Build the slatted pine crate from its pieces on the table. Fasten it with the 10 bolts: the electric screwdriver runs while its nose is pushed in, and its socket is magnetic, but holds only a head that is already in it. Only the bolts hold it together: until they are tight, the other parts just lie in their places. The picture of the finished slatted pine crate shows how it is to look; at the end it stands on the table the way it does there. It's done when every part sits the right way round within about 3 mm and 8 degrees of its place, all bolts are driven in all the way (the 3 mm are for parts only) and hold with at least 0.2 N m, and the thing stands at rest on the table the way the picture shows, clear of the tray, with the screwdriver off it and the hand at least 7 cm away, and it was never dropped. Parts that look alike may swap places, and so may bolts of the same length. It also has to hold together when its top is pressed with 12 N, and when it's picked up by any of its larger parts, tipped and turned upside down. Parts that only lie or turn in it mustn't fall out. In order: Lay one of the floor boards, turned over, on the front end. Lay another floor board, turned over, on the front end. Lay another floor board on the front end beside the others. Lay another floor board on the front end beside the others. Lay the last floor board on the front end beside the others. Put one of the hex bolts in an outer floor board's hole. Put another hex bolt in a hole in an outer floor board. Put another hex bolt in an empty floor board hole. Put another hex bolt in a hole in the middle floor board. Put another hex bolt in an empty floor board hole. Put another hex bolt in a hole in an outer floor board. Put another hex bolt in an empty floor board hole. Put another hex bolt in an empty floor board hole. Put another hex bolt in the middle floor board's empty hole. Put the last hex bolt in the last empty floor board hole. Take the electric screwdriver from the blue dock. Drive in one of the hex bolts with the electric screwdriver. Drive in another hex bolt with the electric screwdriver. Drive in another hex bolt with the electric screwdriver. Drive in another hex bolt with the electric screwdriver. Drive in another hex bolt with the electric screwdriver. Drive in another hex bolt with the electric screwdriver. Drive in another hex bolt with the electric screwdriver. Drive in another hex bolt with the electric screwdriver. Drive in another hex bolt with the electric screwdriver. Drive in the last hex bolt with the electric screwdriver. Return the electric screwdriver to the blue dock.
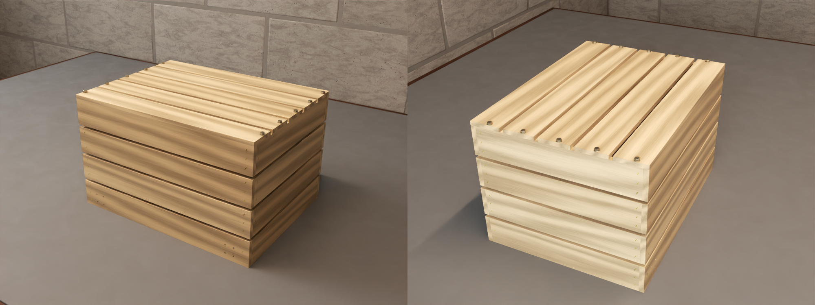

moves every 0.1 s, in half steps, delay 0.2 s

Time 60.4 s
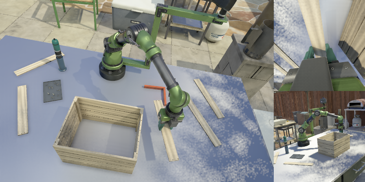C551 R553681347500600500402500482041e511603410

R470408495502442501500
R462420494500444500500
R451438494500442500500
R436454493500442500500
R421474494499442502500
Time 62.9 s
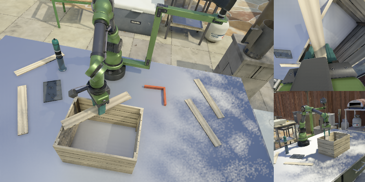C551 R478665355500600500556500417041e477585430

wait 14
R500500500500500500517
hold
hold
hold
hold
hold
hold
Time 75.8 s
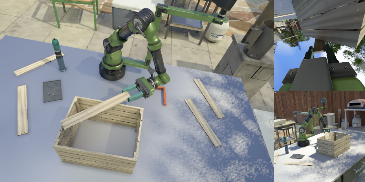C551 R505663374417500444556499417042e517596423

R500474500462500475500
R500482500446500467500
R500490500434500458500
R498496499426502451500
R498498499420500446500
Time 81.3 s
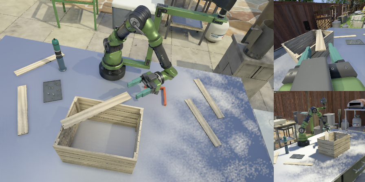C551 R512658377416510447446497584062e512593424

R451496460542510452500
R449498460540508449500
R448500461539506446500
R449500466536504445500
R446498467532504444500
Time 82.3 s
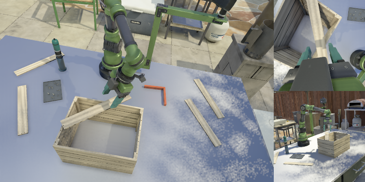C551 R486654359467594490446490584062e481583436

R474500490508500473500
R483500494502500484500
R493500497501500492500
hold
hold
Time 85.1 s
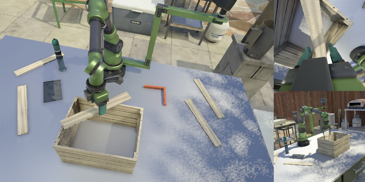C551 R477663355500600500445500583062e471586430

hold
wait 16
R500500500500500500460
R500500500500500500460
R500500500500500500460
hold
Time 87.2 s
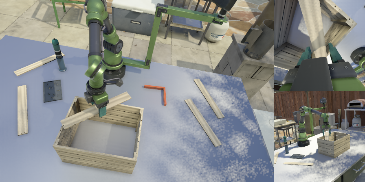C551 R477665355500600500445500583062e469587430

R500500500500500500460
R500500500500500500490
R500500500500500500490
R500500500500500500490
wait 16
R499496502500502500500
R499490502
R504484501500508500500
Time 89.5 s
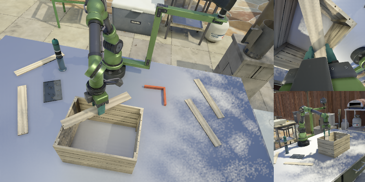C551 R477665355500600500445500583041e469587430

R509478504500518500500
R514476507500530500500
R520476510500544500500
R526482512500552500500
R529490513500558500500
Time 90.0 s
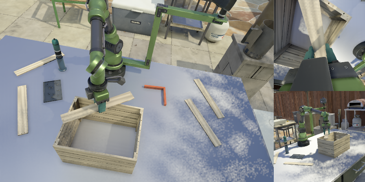C551 R479660356500600500456500590041e471585432

R527498514500556500500
R523506513500546500500
R516514508500534500500
R511518504500522500500
R506516502500512500500
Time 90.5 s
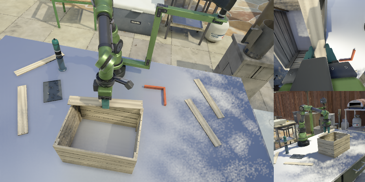C551 R486658359500600500504500600041e476584435

R502514501
R500510500
R500506500
hold
hold
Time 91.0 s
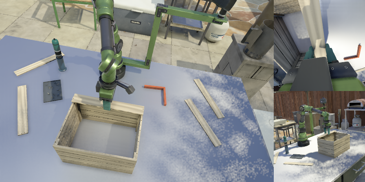C551 R487662360500600500514500599041e476584434

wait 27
R500504500
R500506500
R500508500
R500508500
R500506500
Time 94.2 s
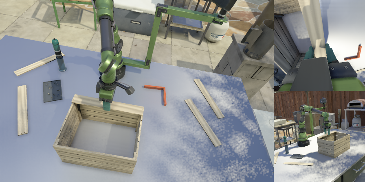C551 R487663360500600500514501599041e476584434

R500504500
hold
hold
hold
hold
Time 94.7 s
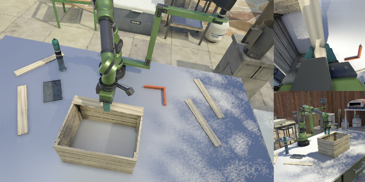C551 R487665360500600500514500599041e476584434

hold
R500500500500500500515
R500500500500500500510
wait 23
R500496500
R500492500
R500490500
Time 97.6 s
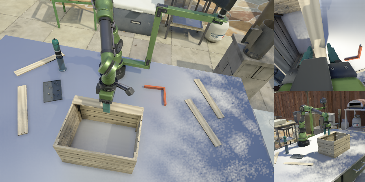C551 R487665360500600500514500599051e476584434

R500490500
R500492500
hold
R500498500
R500500500500500500471
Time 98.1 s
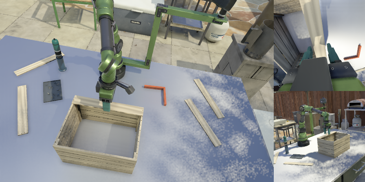C551 R487662360500600500514500599051e476584434

hold
hold
hold
hold
hold
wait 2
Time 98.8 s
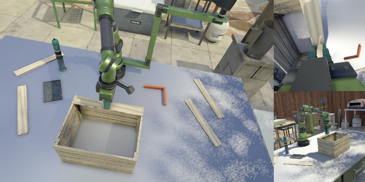C551 R487662360500600500514500599022e477584434

R500504500
R500508500
R500508500
R500506500
R500504500
hold
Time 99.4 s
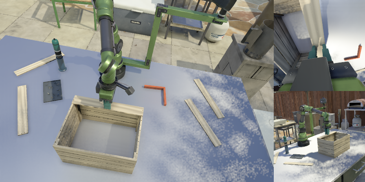C551 R487664360500600500514500599022e476584434

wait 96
R500494500
R498484499
R491468496500496500500
R479458492500488500500
R464452489500480500500
R448454485500472500538
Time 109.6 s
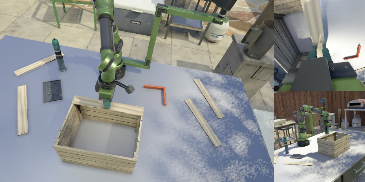C551 R486660359500600500513500599022e477584434

R430468482500462500500
R413484480500454500500
R403502481500450500500e456516481
R399516486500448500500
R399526490500448500500
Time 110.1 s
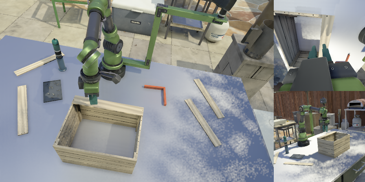C551 R471651355500600500484500599022e472585433

R400530494499448502500
R397534500499448502500
R395534506500448500500
R398534511500448500500
R398532515499448502500
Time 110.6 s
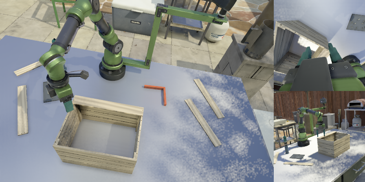C551 R443657353500600500440500580060e460590429

R399532520499448502500e447526504
R401532525500448500500
R401530531500448500500
R404530534499448502500
R405530541499448502500
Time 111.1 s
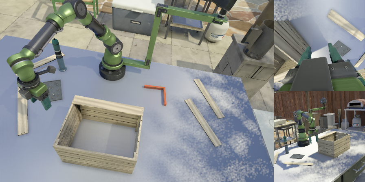C551 R416666358500600500410500543060e446597428

R406530546500448500500e470522506
R407530549500448500500e480518497
R414532547499450502500e482520496
R426536545499456502500e480520497
R438542539500462500500e480522497
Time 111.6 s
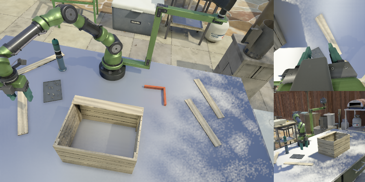C551 R390674369500600500400500496060e437603430

R455542530500472500500
R469538520499482502500e486516497
R486532510499490502500
R497524503
hold
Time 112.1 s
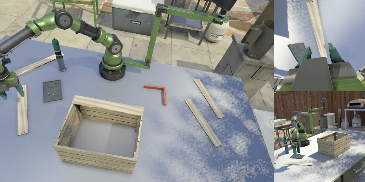C551 R375685379500600500406500466060e431609429

hold
R500500500
hold
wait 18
R500504500
R500514500
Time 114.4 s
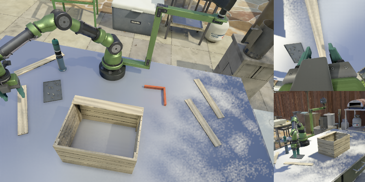C551 R375688379500600500407500464060e431609429

R500530500
R500550500
R500564500
R499570502
R499566502
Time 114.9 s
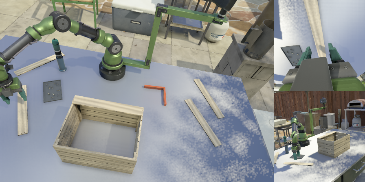C551 R375696379500600500407500464060e429612429

R500552500
R502536501
R502520501
R500508500
hold
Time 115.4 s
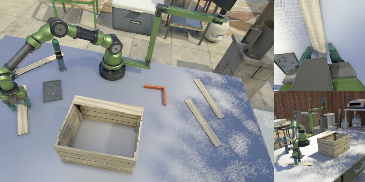C551 R375710379500600500407500464060e426617427

hold
R500500500
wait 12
R500500500500500500460
R500500500500500500460
R500500500500500500460
R500500500500500500460
R500500500500500500490
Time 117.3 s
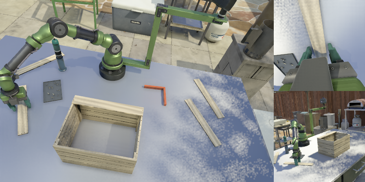C551 R375711379500600500407500464051e426618427

R500500500500500500490
R500500500500500500490
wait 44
R500496500
R500488500
R503474497500502500500
R509460493500506500500
R522448487500512500500
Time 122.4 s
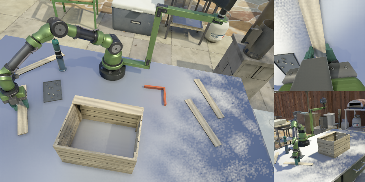C551 R375710379500600500407500464041e426617427

R537440482501520498500
R550436474501530498500
R564438471500538500500
R574438468500542500500
R578440469501544498500
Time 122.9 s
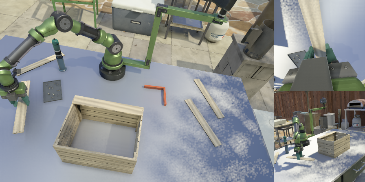C551 R382696375500600500402500479041e433609426

R581440471501544498500
R582438475502546501500
R583438478500546500500
R584438480501546498500
R585436485501546498500
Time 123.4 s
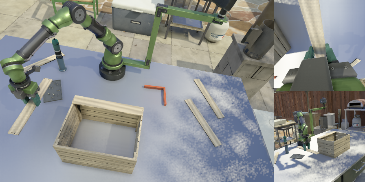C551 R403679367499600500402499520041e449597426

R584434487500546500500
R583436490500546500500
R583438495501546498500
R584446499501546498500
R584456504500546500500
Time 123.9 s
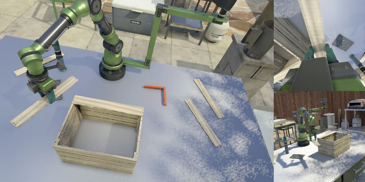C551 R426662363499600500419499559041e464588430

R579474506500544500500
R574494508501540498500
R561514508501534498500
R548530507500526500500
R532538506500516500500
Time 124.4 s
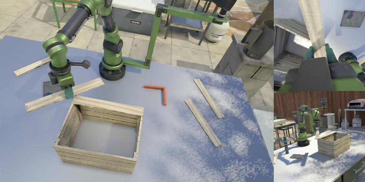C551 R448653364500600500450500586041e474583436

R518536503500508500500
R508530501500504500500
R502520501
R500512500
R500508500
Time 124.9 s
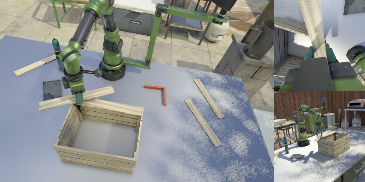C551 R455661365499600500463499593041e476583437

hold
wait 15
R500500500500500500517
hold
hold
hold
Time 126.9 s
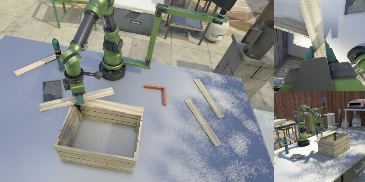C551 R456663365499600500463500593041e476583437

hold
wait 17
R500496500
R500490500
R504482500499500502500
R510478502501500509500
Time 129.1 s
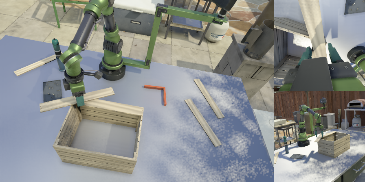C551 R456663365499600500463500593058e476583437

R520476503500500522500
R532474506499500532500
R543478510497500542506
R553488513495500554500
R558494515492500561500
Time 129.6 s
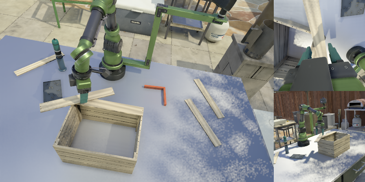C551 R460657366485599500463495593058e480582441

R559496518487498563500
R561496521482498564500
R562496523479496563500
R559496524475494561500
R559494526471492560500
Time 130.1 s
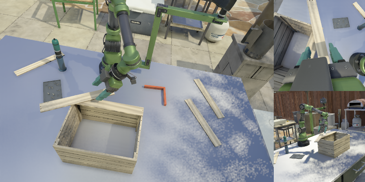C551 R475655371436576491468485594064e487581443

R556496527468490558500
R551500530466490556500
R541510528469490548500
R530520522475492538500
R517528513481494527500
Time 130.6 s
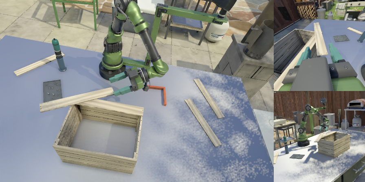C551 R491654378408527470467493594064e500586432

R506532507489496517500
R499530504495498509500
R496524500
R496516499
hold
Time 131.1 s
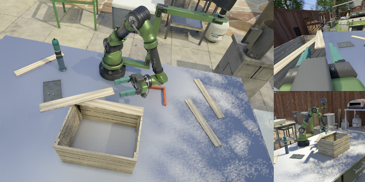C551 R495661382407500463463500593064e513595422

hold
hold
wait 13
R496500499
R493500497
R487500495
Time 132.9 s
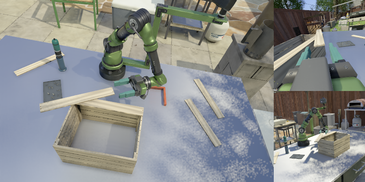C551 R495663381407500463463500593064e513596421

R479500492
R474500490
R472500489
R476500489
R484500492
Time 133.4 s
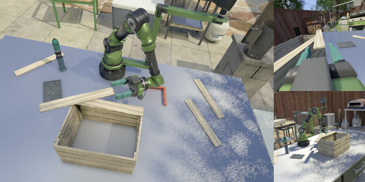C551 R490663380407500463463500593064e511595420

R491500496
R496500499
hold
hold
hold
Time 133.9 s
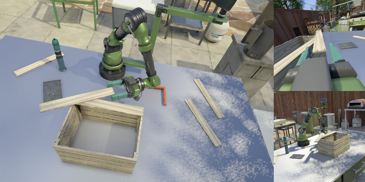C551 R486663378407500463463500593064e509595420

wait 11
R500500500500500500460
R500500500500500500460
R500500500500500500460
R500500500500500500460
R500500500500500500490
R500500500500500500490
R500500500500500500490
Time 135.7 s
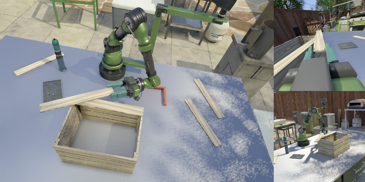C551 R486663378407500463463500593042e509595420

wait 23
R500494500
R500488500502500501500
R500480500506500502500
R500474500512500507500
R500472500527500512500
R500476500544500519500
